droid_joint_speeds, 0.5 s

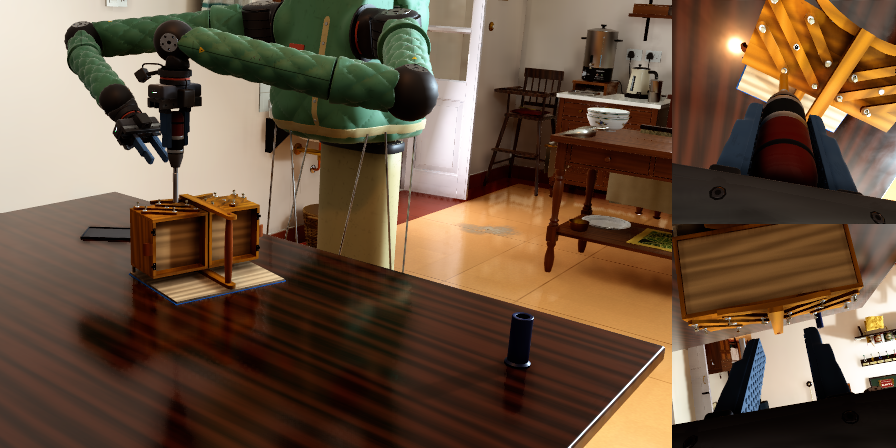R joints 79 53 -99 118 -71 27 140, 673 -46 238, 8 83 -56, -99 10 0, 33. L joints 77 40 -73 101 81 -100 149, 797 157 321, 0 0 -100, -100 0 0, 35. Torso joints 755. Camera 1955 1449 631, -78 -57 -27, -60 80 5

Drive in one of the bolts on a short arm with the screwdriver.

[0.00, 0.00, 0.00, 0.00, 0.00, 0.00, 0.00, 0.70, -0.01, -0.02, -0.01, -0.01, -0.02, 0.01, 0.00, 0.77, 0.000]
